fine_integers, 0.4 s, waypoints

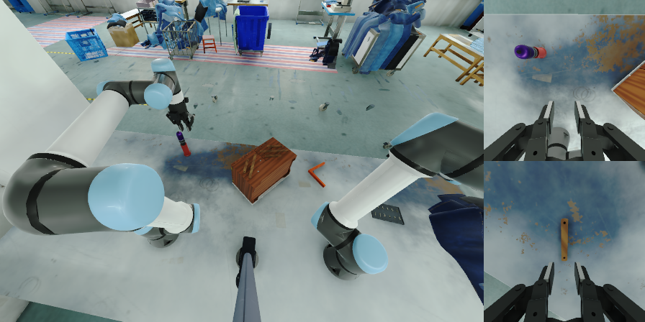R 559 -747 73, 0 1 -100, -67 74 1, 30. L 481 380 322, 0 0 -100, 0 -100 0, 30. Camera -87 11 856, 60 9 -80, 15 -99 0
55885,-74655,7339,-11229,29289,119,3027,48072,37954,32186,-31412,-19,35,3024

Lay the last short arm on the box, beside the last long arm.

54111,-76415,5820,-11229,29289,118,2426,48626,36749,34099,-31789,-955,-983,3024
